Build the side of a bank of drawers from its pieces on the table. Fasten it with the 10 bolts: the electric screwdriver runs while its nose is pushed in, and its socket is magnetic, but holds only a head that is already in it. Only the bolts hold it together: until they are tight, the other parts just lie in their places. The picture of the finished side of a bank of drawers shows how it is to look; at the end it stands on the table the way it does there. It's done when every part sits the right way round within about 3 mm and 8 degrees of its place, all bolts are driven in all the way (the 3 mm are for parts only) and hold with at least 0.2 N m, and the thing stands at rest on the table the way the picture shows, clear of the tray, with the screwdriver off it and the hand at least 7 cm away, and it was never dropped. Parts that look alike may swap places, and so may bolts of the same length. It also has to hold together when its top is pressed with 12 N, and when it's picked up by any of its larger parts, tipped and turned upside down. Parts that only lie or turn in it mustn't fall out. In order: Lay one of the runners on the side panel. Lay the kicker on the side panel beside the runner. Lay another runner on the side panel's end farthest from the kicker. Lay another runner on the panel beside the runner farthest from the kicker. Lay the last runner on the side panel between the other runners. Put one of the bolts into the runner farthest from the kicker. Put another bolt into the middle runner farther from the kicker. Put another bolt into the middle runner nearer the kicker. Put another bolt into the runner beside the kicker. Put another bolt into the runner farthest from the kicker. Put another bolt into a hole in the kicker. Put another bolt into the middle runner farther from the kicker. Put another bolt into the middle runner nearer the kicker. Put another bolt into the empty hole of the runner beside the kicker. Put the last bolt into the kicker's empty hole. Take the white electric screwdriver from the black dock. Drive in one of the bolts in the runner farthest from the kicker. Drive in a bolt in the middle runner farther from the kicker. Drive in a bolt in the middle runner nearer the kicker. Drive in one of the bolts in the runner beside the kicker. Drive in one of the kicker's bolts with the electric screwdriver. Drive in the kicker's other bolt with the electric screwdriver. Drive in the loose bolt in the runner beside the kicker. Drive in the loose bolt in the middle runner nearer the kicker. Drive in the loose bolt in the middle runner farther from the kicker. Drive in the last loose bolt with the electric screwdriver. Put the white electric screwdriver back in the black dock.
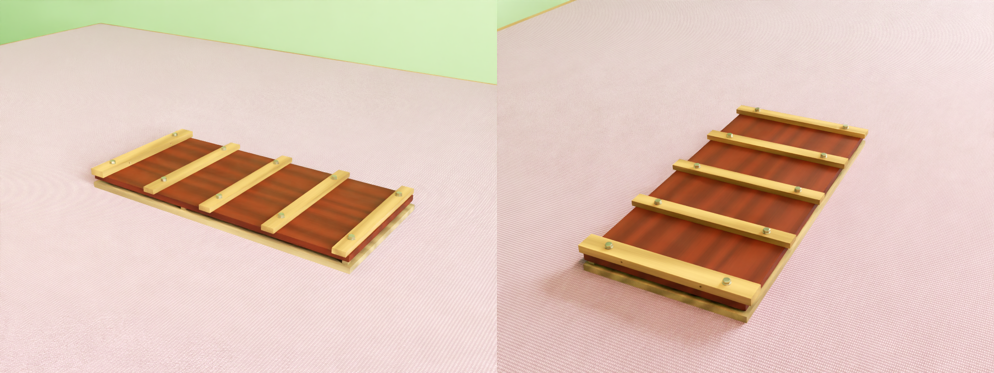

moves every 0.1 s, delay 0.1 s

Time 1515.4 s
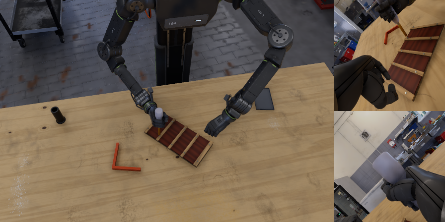C557 R502757400593494464463487408000t530555585i517530559m505529559r492525556l482524554e428740493 L550772397500600501590500544004t515473590i515448592m505464562r491466556l482467550e609686454

hold
Rr499511487
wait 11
Rt498504498
hold
hold
hold
Rl500509484
hold
Ri501509487
Rt498505497
hold
hold
hold
hold
hold
hold
hold
Rt499505497
Ri502509487
hold
hold
hold
hold
hold
hold
Rl500508483
hold
hold
hold
hold
hold
hold
hold
hold
hold
Rr499511486l500509484
hold
hold
hold
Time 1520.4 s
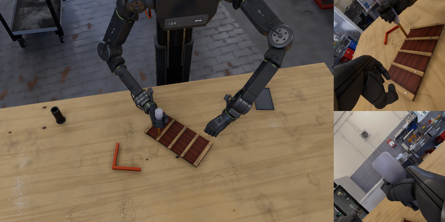C557 R501757400593494464463487408000t530555585i517530559m505529559r493525555l482524553e428740493 L550772397500600501590500544004t515473590i515448592m505464562r491466556l482467550e609686454

hold
Rt498505496r499511487
hold
hold
hold
Rt498504498i501509487
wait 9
Ri502509487r498511487
Rt499504498
hold
hold
hold
hold
hold
hold
hold
R501500501r499511488
R502501501t498504498
R502502500
R502502500
R501502501
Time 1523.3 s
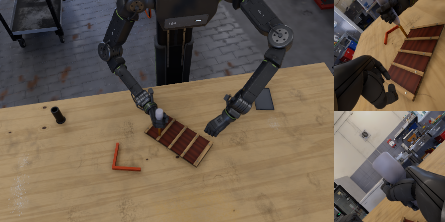C557 R502758400593494464463487408000t530555586i517530559m505529559r492525556l482524553e429740492 L550772397500600501590500544004t515473590i515448592m505464562r491466556l482467550e609686454

R501502501
Rr499511487
hold
Rl500509485
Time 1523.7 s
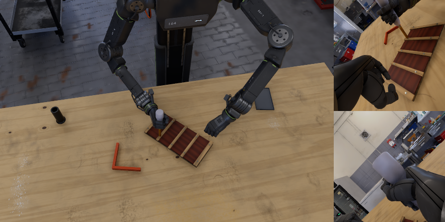C557 R502759400593494464463487408000t530555586i517530559m505529559r492525556l482524553e429740492 L550772397500600501590500544004t515473590i515448592m505464562r491466556l482467550e609686454

hold
Ri501509487m501509487
hold
hold
hold
Rm500510488
Rt499504497
hold
hold
hold
Rm499510488
hold
Ri502509487
Rt498504498
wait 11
Rm500510488
Rl499508484
hold
Ri501509487
hold
hold
hold
hold
Rl500509484
hold
hold
Rt499505497
Rl500509484
Ri502509487m501510488
hold
hold
B500501498
B500502497
Rm500510488
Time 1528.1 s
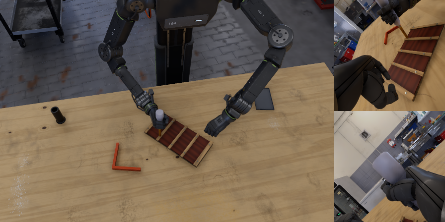C557 R502759400593494463463487408000t530555585i517530559m505529559r493525556l482524554e429740492 L550772397500600501590500544004t515473590i515448592m505464562r491466556l482467550e609686453

hold
Rm499510488
R499499501
hold
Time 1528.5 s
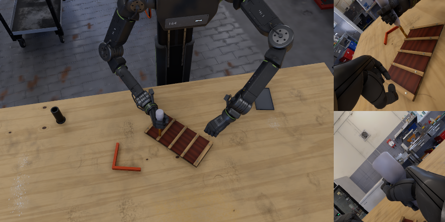C557 R502759400593494463463487408000t530555585i517530559m505529559r493525556l482524554e430740492 L550772397500600501590500543004t515473590i515448592m505464562r491466556l482467550e609686453

hold
hold
hold
hold
hold
hold
hold
hold
Ri501509487
hold
hold
Rt498504498
hold
hold
hold
hold
hold
hold
hold
hold
Rm500510488
hold
Ri502509487
hold
Rt498505497
hold
hold
hold
hold
hold
hold
hold
Rt499505497
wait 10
B500500501
Rr498511486
hold
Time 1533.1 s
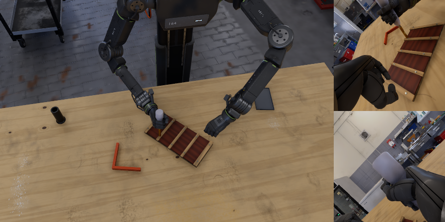C557 R502759400593494463463487408000t530555586i517530559m505529559r493525556l482524554e430740492 L550772397500600501590500543004t515473590i515448592m505464562r491466556l482467550e609686453

Rt498505496
Rm501510488
Rr499511487
Ri501509487
Rt498504498
Rm500510488
hold
hold
Rm499510488
hold
hold
Rr499511487
hold
hold
hold
Rt499504498
hold
Ri502509487
Rm500510488
hold
Rt498504498
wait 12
Rt498504497
Rr499511488
hold
hold
hold
Rt499504498
Rm501510488
hold
hold
Rl500509484
Rm500510488r499511487
hold
hold
Rm499510488
Ri501509487
hold
Rt498505497
hold
R500500501
R500502501
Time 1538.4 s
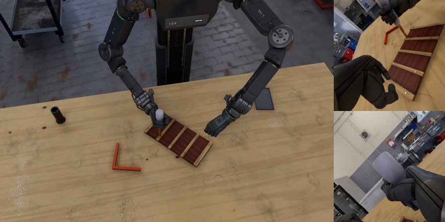C557 R502759400593494463463487408000t530555586i516530559m504529559r493526556l482525554e430740492 L550772397500600501590500543004t515473590i515448592m505464562r491466556l482467550e609686453

hold
R500503501
R500503501
hold
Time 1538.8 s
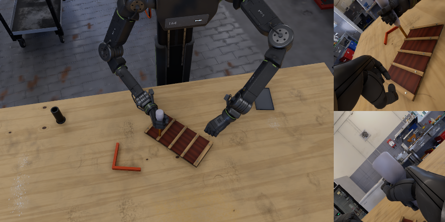C557 R502759400593494463463487408000t530555586i516530559m504529559r493526556l482525554e430740492 L550772397500600501590500543004t515473590i515448592m505464562r491466556l482467550e609686453

hold
R500503501r498511487
hold
hold
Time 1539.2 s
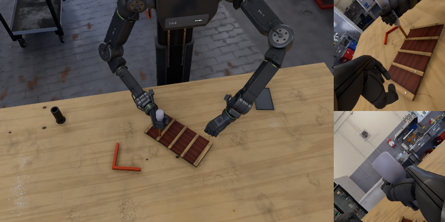C557 R502760400593495463463487408000t530555586i516530559m504529559r493525556l482525554e430740492 L550772397500600501590500543004t515473590i515448592m505464562r491466556l482467550e609687453

R499502501m500510488
hold
R499502501r499511487
hold
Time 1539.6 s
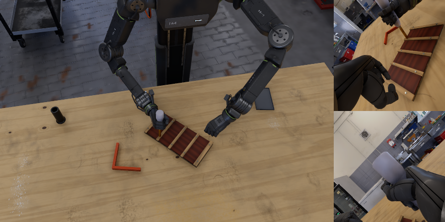C557 R502760400593495463463487408000t530555585i516530559m505529559r492525556l482525554e430740492 L550772397500600501590500543004t515473590i515448592m505464562r491466556l482467550e609687453

R499502501
R499502501
R500503501
hold
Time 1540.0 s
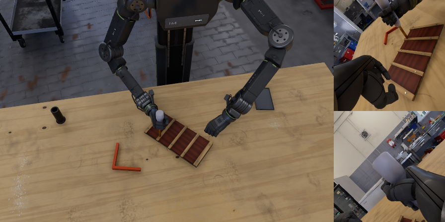C557 R502761400593495463463487408000t530555585i516530559m505529559r492525556l482525554e430740491 L550772397500600501590500543004t515473590i515448592m505464562r491466556l482467550e609687453

hold
hold
hold
R499502501
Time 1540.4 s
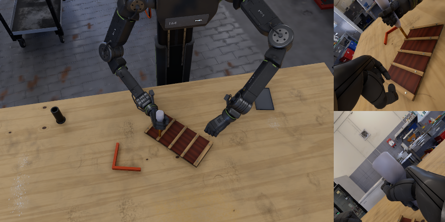C557 R502761400593495463463487408000t530555585i516530559m505529559r492525556l482525554e430740491 L550772397500600501590500543004t515473590i515448592m505464562r491466556l482467550e609687453

Ri502509487
hold
R499502501
R499503501
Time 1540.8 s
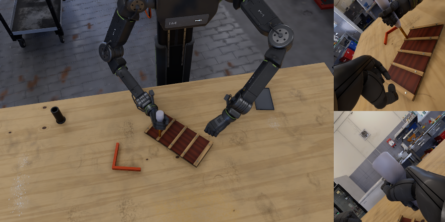C557 R502761400593495463463487408000t530555585i517530559m505529559r492525556l482525554e430740491 L550772397500600501590500543004t515473590i515448592m505464562r491466556l482467550e609687453

hold
hold
hold
hold
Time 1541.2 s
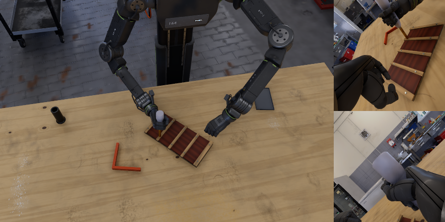C557 R502761400593495463463487408000t530555585i517530559m505529559r492525556l482525554e430740491 L550772397500600501590500543004t515473590i515448592m505464562r491466556l482467550e609687453

hold
hold
R499503501
hold
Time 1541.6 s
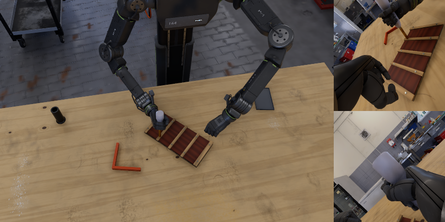C557 R502761400593495463463487408000t530555585i517530559m505529559r492525556l482525554e430740491 L550772397500600501590500543004t515473590i515448592m505464562r491466556l482467550e609687453

hold
hold
hold
hold
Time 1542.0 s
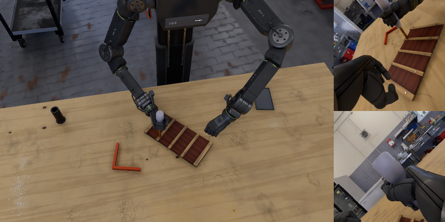C557 R502762400593495463463487408000t530555585i517530559m505529559r492525556l482525554e430740491 L550772397500600501590500543004t515473590i515448592m505464562r491466556l482467550e609687453

hold
R499503501
hold
hold
